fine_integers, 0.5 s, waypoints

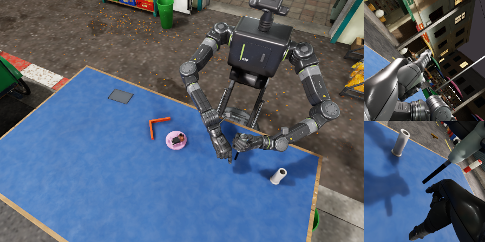R 616 45 102, 3 6 -100, 51 86 6, 68, tips 15 -10 124, 15 103 125, 6 43 74, -10 40 66, -21 39 59. L 612 54 313, -13 -97 21, -98 10 -15, 0, tips 68 -94 79, 21 -41 82, 6 -32 71, -11 -29 67, -28 -41 71. Base. Camera 1144 86 1065, -52 -27 -81, -44 90 -1
61609,4520,10176,8261,30172,961,6820,1473,-1031,12357,1501,10252,12476,571,4327,7432,-953,4023,6568,-2126,3940,5915,61247,5351,31270,8908,-11943,13221,0,6827,-9362,7875,2114,-4143,8225,562,-3176,7125,-1066,-2942,6736,-2842,-4131,7132,0,0,0

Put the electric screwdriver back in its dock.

61646,4482,10145,8271,30179,980,6816,1477,-1026,12364,1500,10404,12459,569,4327,7442,-954,4035,6571,-2091,3936,5861,61284,5316,31279,8945,-11994,13197,0,6384,-9564,7968,2118,-4113,7712,560,-3361,6497,-1076,-3197,6197,-2847,-4143,6999,1113,10747,22
